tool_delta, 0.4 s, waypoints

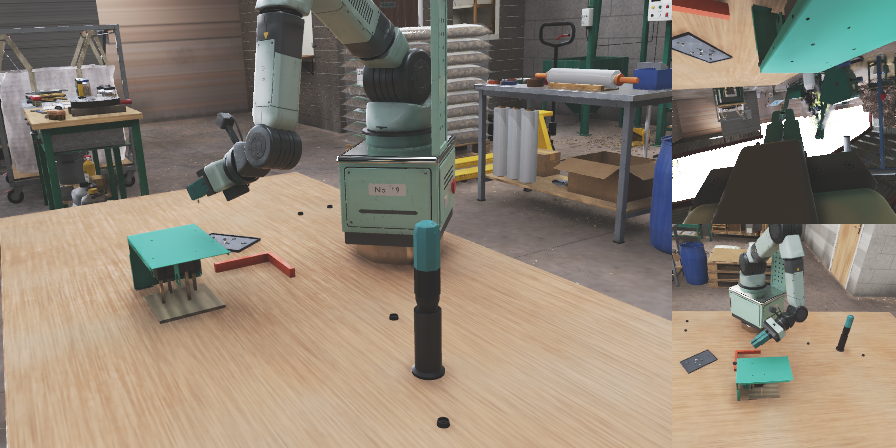R -278 273 1177, -74 42 53, -56 6 -82, 6. Camera 479, -2 29 96, 100 5 0

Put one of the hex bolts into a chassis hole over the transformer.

R532539493481483493499
